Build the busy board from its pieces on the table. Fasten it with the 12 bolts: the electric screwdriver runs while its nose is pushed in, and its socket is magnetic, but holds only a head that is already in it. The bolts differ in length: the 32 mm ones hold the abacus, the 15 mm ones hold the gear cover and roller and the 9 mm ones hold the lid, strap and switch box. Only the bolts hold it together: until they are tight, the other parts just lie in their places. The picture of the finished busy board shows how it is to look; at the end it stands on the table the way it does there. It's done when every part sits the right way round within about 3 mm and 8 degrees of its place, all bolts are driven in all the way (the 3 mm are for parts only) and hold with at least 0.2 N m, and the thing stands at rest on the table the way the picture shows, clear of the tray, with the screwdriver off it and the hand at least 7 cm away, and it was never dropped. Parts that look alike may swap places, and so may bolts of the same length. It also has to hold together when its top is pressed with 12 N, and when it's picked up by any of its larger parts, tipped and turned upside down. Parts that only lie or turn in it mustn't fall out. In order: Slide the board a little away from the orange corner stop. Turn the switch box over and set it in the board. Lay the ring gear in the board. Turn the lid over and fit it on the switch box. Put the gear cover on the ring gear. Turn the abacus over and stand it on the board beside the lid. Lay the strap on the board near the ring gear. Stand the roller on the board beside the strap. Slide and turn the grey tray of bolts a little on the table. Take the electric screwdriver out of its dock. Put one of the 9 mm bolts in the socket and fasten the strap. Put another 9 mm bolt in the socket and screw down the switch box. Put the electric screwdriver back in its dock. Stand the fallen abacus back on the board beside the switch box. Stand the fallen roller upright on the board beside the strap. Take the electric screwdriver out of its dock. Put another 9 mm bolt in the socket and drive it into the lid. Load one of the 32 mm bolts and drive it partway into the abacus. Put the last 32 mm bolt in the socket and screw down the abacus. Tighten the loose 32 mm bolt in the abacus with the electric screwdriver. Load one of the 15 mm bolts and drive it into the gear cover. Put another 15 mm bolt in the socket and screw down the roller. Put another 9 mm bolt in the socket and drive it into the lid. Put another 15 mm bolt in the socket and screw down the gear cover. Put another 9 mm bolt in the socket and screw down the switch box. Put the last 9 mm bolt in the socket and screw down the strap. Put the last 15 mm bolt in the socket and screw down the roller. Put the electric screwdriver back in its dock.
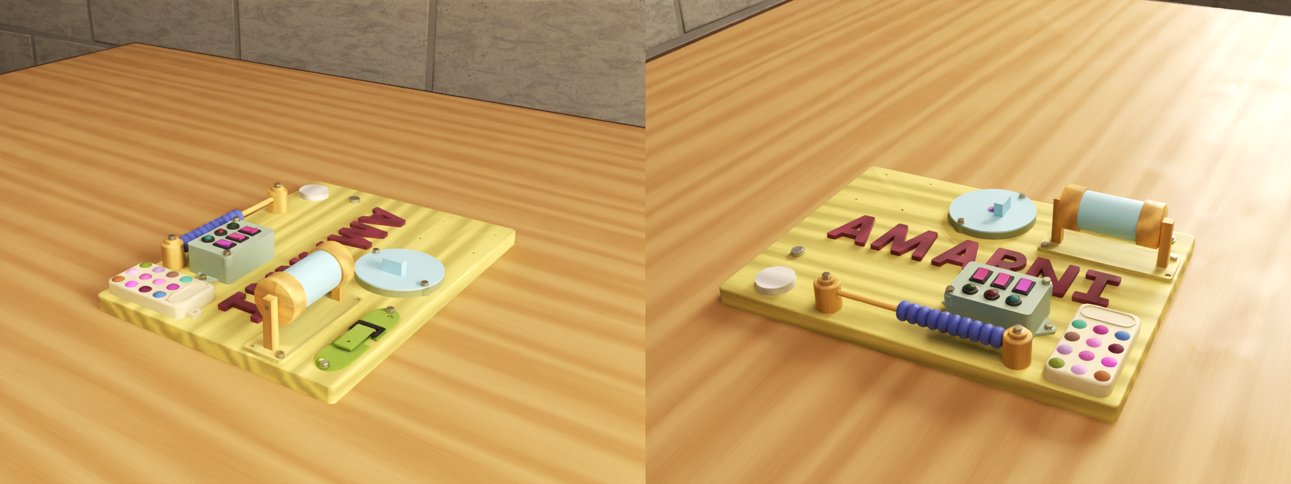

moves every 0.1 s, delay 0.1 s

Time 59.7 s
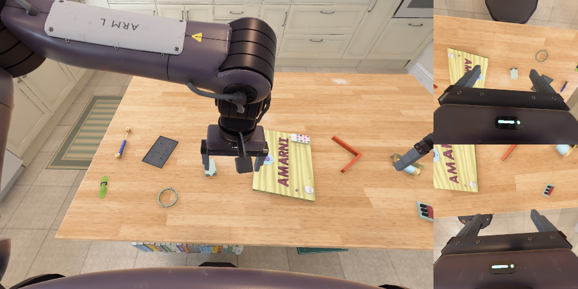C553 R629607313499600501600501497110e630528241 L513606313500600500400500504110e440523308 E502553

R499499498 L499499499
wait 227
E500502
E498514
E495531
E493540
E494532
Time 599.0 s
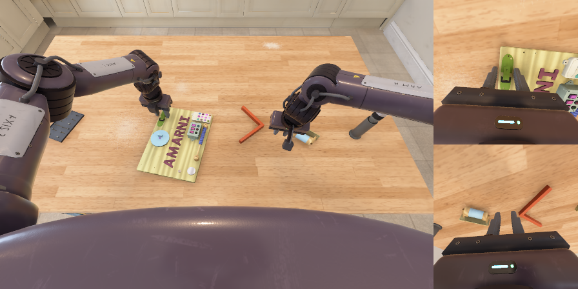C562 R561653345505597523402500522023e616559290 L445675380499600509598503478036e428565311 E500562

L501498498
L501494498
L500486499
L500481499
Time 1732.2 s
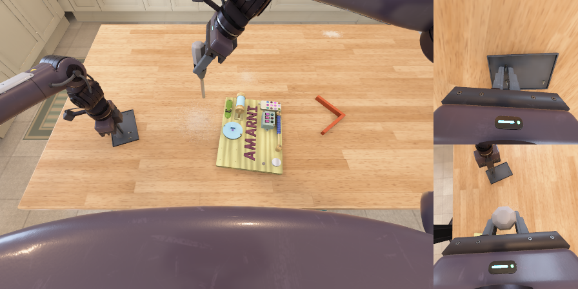C562 R490598364441581499500501600034e584535310 L413661345501600499480501598009e388567281 E500562

L501502499
L501502499500500500503
L501501499500500500503
L501501499500500500503
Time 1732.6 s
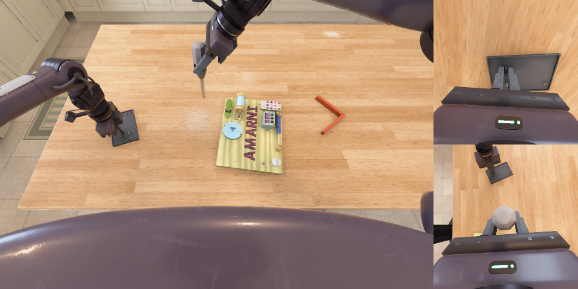C562 R490598364441581499500501600034e584535310 L413662345501600500480500598008e388568281 E500562

L501501499500500500503
L501501499500500500503
L501501500500500500496
hold
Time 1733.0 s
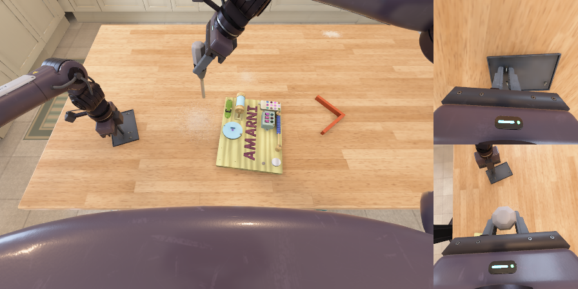C562 R490598364441581499500501600034e584535310 L413662346501600500480500598005e388568281 E500562

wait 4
L500501498
hold
L499501498
L498501498500500500495
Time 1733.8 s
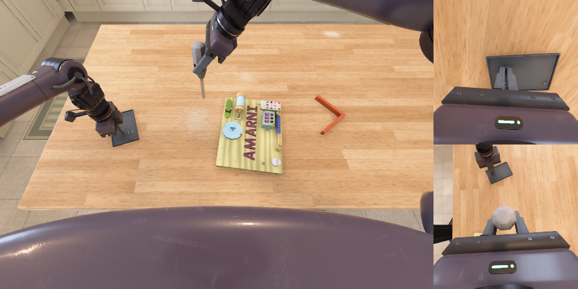C562 R490598364441581499500501600034e584535310 L412662345501600500480500598004e388568281 E500562

hold
hold
hold
hold
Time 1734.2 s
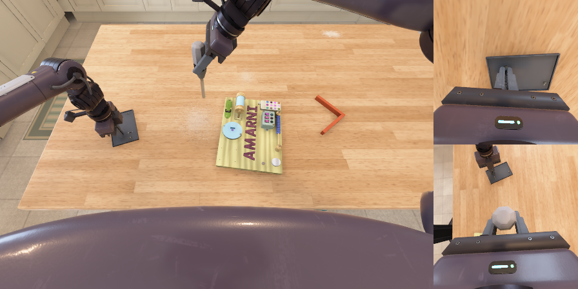C562 R490598364441581499500501600034e584535310 L412662345501600500481500598002e387568281 E500562

hold
hold
L499500497
L499497497
L500492498
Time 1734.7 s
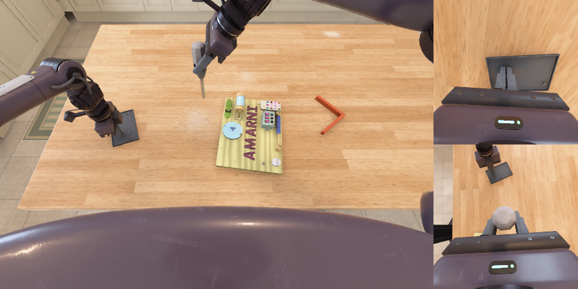C562 R490598364441581499500501600034e584535310 L412662345501600500481500598002e387568281 E500562

L502487500501501500500
L507485501503505499500
L513484502506509498500
L520487503510515496500
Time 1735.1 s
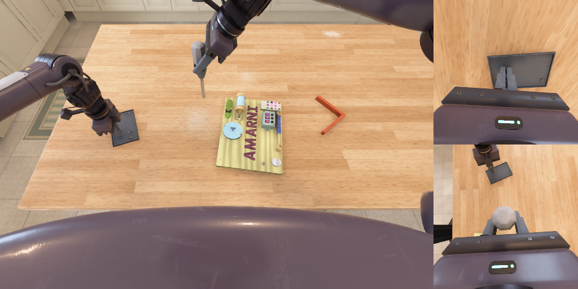C562 R490598364441581499500501600034e584535310 L413658345502600501484499599002e386566279 E500562

L528491505514522495500
L533494506518526495500
L536494506521528496500
L536495507523528498500
